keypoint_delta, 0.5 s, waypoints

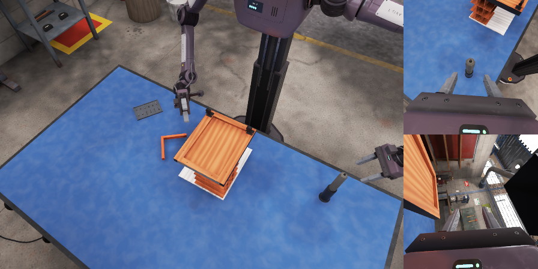R -103 918 735, 15 -29 -94, -3 -96 29, 53. L 556 928 456, -58 82 4, 6 0 100, 62. Base. Camera 1186, -3 83 56, 100 4 0

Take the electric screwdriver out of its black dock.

R500500500500500499500500499 L435598502499500499499500499 B500500500
